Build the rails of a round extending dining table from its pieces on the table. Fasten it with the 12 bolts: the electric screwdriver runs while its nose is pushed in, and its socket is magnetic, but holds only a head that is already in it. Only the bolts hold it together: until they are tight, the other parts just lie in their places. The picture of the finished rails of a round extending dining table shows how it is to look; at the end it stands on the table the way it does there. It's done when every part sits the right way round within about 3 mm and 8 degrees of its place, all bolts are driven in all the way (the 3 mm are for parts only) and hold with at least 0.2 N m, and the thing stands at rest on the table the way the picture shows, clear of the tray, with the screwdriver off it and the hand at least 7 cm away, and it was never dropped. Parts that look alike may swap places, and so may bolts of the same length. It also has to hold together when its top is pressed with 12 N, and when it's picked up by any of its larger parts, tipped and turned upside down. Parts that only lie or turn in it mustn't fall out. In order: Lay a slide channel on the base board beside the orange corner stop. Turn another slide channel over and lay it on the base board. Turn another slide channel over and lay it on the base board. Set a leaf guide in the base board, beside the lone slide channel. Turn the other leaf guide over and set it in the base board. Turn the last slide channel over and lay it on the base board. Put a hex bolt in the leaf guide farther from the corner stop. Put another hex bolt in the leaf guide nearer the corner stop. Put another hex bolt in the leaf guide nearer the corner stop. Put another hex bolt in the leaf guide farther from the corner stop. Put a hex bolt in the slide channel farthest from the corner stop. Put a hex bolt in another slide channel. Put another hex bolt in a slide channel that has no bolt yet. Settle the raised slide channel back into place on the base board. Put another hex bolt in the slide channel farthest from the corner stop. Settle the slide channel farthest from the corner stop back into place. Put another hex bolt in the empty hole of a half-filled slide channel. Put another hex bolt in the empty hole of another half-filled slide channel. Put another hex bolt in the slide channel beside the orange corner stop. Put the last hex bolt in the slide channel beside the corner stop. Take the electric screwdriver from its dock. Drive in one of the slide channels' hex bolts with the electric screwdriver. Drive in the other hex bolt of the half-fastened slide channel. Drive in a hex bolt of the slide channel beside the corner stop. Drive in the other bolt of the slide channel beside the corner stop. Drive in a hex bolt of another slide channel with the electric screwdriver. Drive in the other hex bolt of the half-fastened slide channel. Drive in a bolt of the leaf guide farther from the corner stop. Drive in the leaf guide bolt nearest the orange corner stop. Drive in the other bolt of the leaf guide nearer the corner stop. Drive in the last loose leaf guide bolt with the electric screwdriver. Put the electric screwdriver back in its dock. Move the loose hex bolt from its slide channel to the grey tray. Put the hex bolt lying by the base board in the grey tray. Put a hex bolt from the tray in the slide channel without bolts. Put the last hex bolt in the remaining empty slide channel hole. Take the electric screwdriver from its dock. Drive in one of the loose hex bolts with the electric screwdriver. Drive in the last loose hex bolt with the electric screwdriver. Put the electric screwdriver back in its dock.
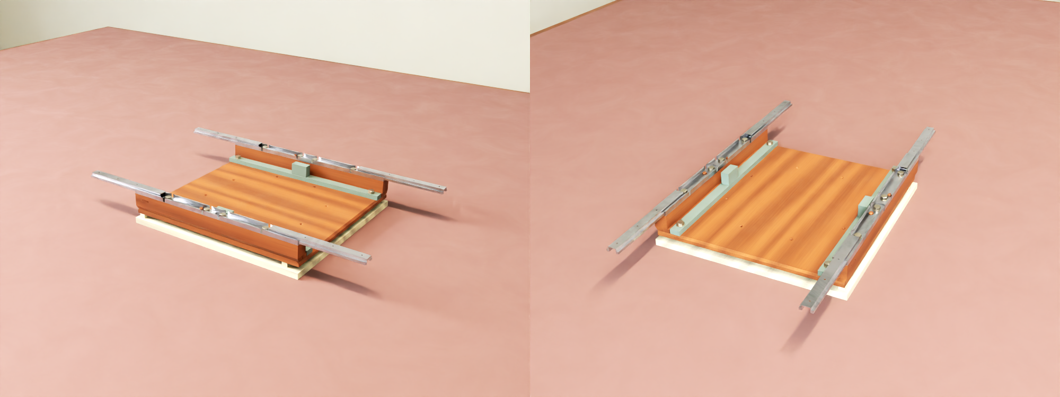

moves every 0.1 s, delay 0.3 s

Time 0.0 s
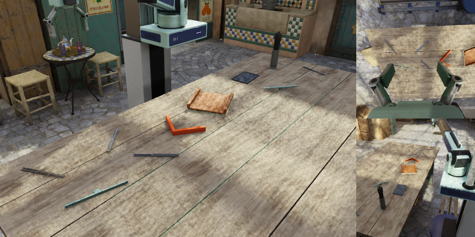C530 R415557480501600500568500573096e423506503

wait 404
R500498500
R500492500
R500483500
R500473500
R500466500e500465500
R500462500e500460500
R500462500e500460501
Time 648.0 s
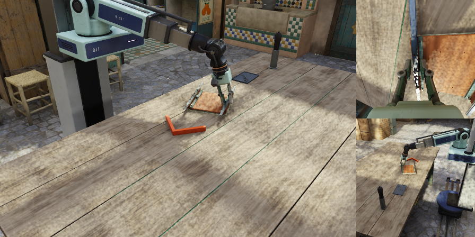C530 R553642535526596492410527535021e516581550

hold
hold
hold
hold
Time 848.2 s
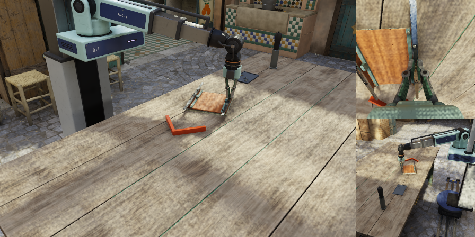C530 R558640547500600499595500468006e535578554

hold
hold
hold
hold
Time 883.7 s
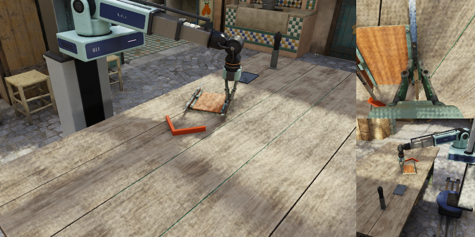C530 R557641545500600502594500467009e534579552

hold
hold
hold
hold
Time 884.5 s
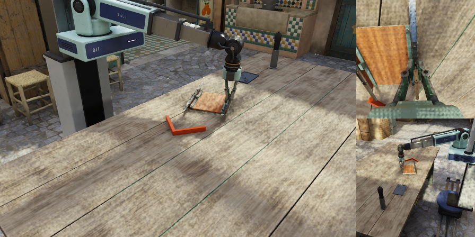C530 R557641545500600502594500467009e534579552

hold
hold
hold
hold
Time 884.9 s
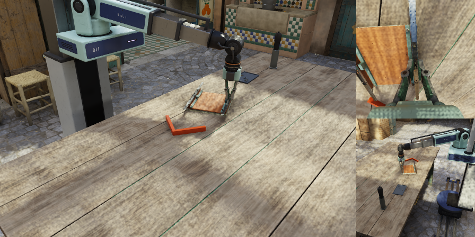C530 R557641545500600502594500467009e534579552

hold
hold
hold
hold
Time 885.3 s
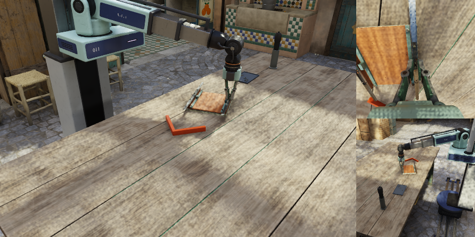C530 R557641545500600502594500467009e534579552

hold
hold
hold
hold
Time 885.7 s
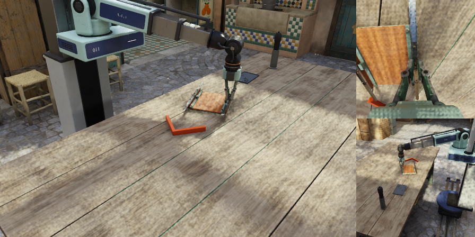C530 R557641545500600502594500467009e534579552

hold
hold
hold
hold
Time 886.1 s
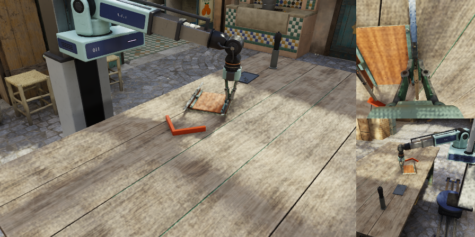C530 R557641545500600502594500467009e534579552

hold
hold
hold
hold
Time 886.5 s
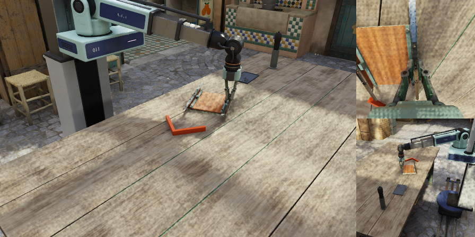C530 R557641545500600502594500467009e534579552

hold
hold
hold
hold
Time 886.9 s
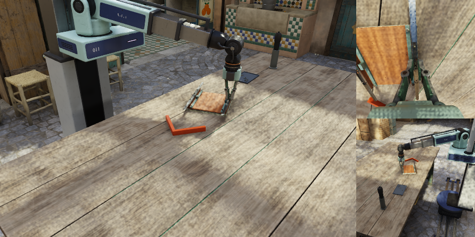C530 R557641545500600502594500467009e534579552

hold
hold
hold
hold
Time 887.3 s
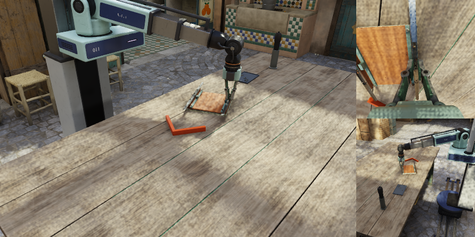C530 R557641545500600502594500467009e534579552

hold
hold
R500500500500499500503
R500500500500499500503
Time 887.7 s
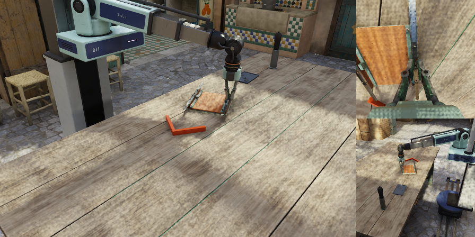C530 R557641545500600502594500467009e534579552

R500500500500500500496
hold
hold
hold
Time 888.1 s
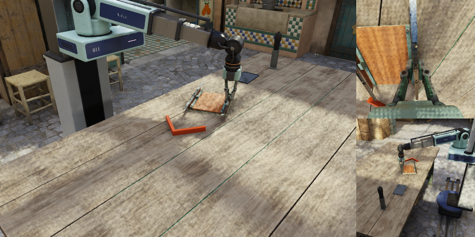C530 R557641545500600502595500468010e534579552

hold
hold
hold
hold
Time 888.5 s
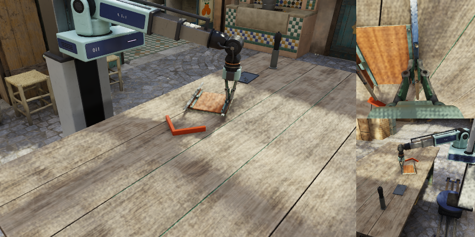C530 R557641545500600502595500467006e534579552

hold
hold
hold
hold
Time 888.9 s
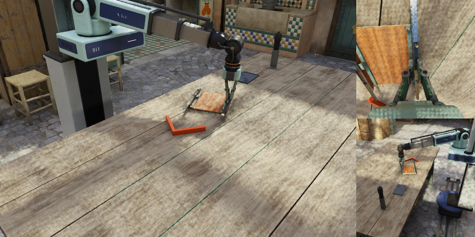C530 R557641545500600502595500467006e534579552

hold
hold
hold
hold
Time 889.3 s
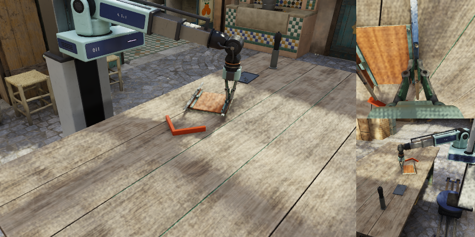C530 R557641545500600502595500467006e534579552

hold
hold
hold
hold
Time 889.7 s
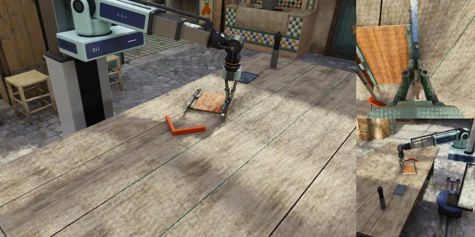C530 R557641545500600502595500467006e534579552

hold
hold
hold
hold
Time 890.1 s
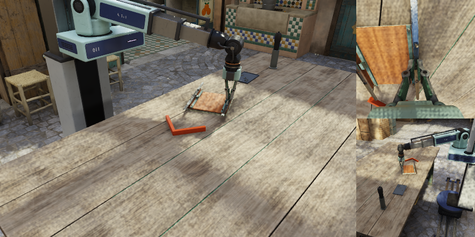C530 R557641545500600502595500467006e534579552

hold
hold
hold
hold
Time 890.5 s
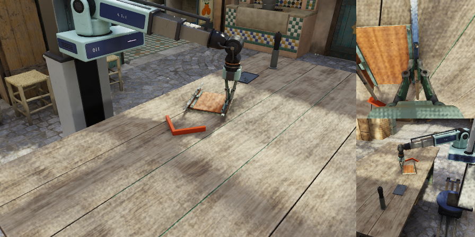C530 R557641545500600502595500467006e534579552

hold
hold
hold
hold
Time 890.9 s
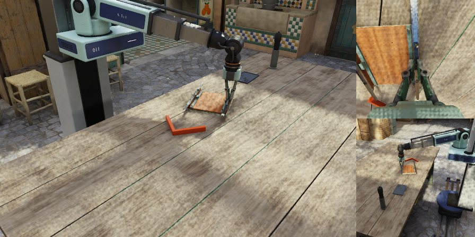C530 R557641545500600502595500467006e534579552

hold
hold
hold
hold
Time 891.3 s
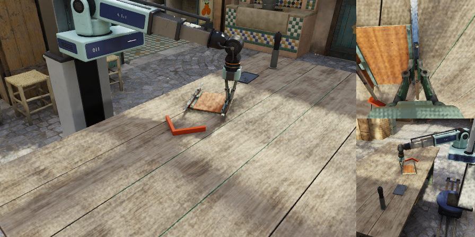C530 R557641545500600502595500467006e534579552

hold
hold
hold
hold
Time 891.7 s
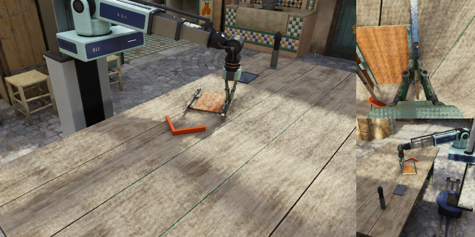C530 R557641545500600502595500467006e534579552

hold
hold
hold
hold
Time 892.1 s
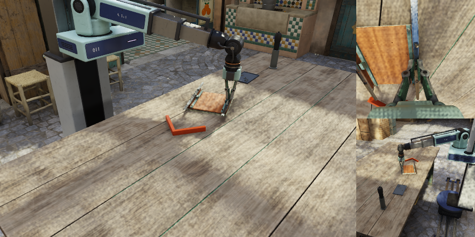C530 R557641545500600502595500467006e534579552

hold
hold
hold
hold
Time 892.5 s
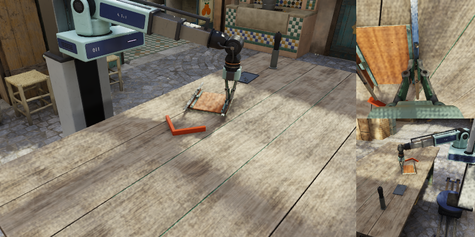C530 R557641545500600502595500467006e534579552

hold
hold
hold
hold
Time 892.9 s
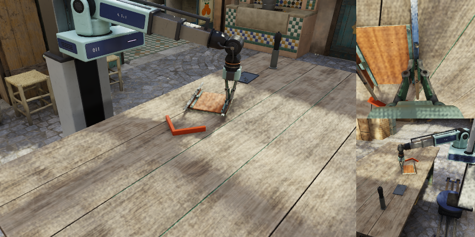C530 R557641545500600502595500467006e534579552

hold
hold
hold
hold
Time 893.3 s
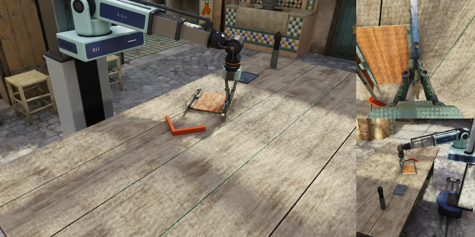C530 R557641545500600502595500467006e534579552

hold
hold
hold
hold
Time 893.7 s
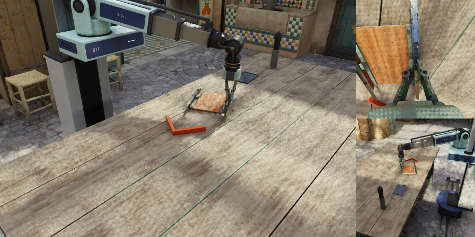C530 R557641545500600502595500467006e534579552

hold
hold
hold
hold
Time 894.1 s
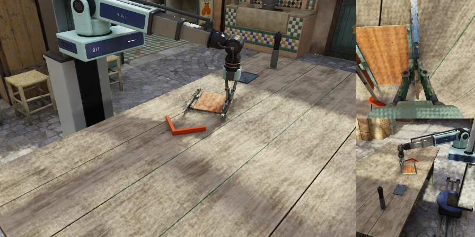C530 R557641545500600502595500467006e534579552

hold
hold
hold
hold
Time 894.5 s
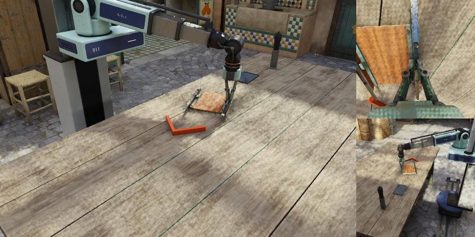C530 R557641545500600501595500467006e534579552

hold
hold
hold
hold
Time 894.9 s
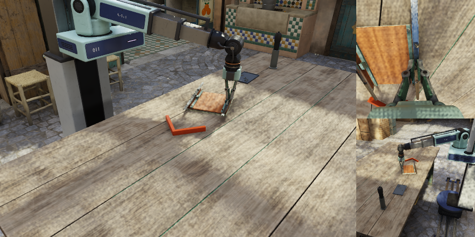C530 R557641545500600501595500467006e534579552

hold
hold
hold
hold
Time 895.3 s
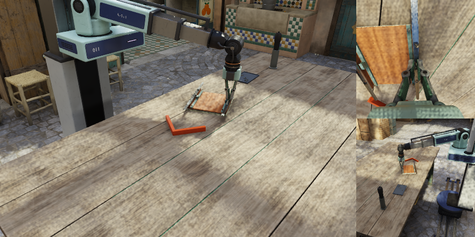C530 R557641545500600501595500467006e534579552

hold
hold
hold
hold
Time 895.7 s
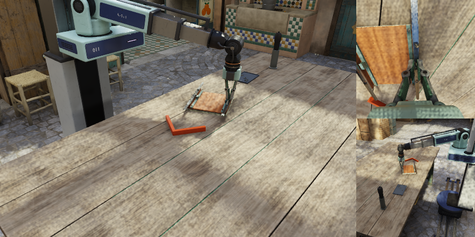C530 R557641545500600501595500467006e534579552

hold
hold
hold
hold
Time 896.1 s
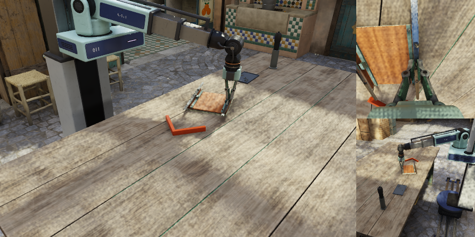C530 R557641545500600501595500467006e534579552

hold
hold
hold
hold
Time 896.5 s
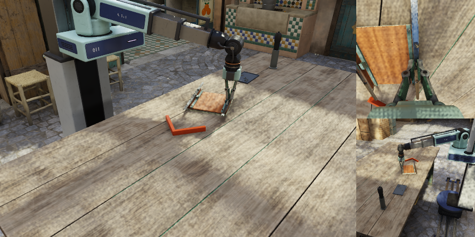C530 R557641545500600501595500467006e534579552

hold
hold
hold
hold
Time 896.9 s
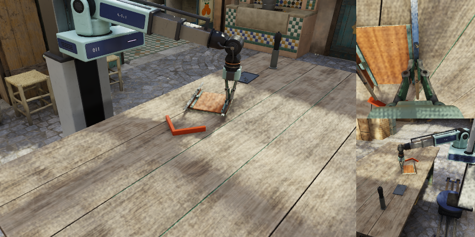C530 R557641545500600501595500467006e534579552

hold
hold
hold
hold
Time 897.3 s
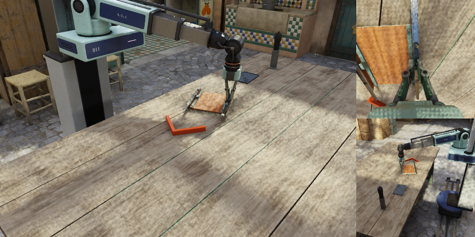C530 R557641545500600501595500467006e534579552

hold
hold
hold
hold
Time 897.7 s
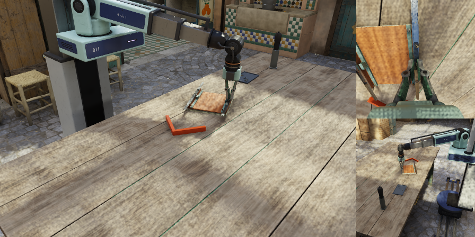C530 R557641545500600501595500467006e534579552

hold
hold
hold
hold
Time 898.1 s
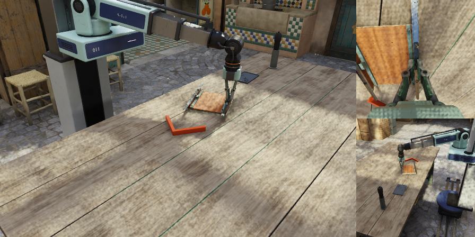C530 R557641545500600501595500467007e534579552

hold
hold
hold
hold
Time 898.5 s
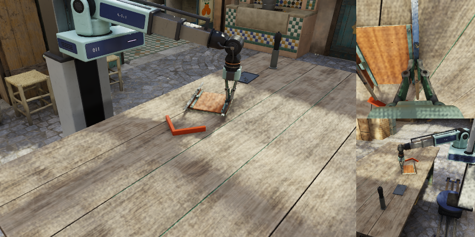C530 R557641545500600501595500467007e534579552

hold
hold
hold
hold
